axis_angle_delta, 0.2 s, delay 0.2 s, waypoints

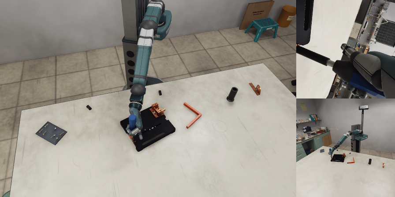R 114 -867 141, -51 -73 -45, 82 -57 0, 0, tips 67 96 78, 21 34 82, 4 31 72. Base. Camera 351 -1351 1047, -16 63 -76, 97 25 0

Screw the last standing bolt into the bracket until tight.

position: 0.0 0.0 -0.2; rotation: -0.67 -0.72 0.21 0.5; thumb: -0.3 0.0 0.2; index: 0.1 0.1 -1.0; middle: 0.1 0.3 -1.0
base: 0.0 0.0 -0.1
